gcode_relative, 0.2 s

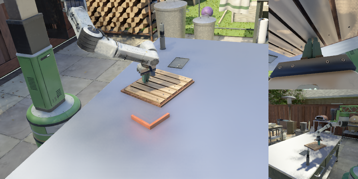R 687 44 800, -26 22 -94, -58 -81 -3, 6. Base. Camera 1344 -1214 1559, -44 75 -50, 89 45 -10

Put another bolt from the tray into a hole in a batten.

G91 G1 X0.3 Y-0.1 Z-2.1 A0.0 B0.0 C0.0 S3.5
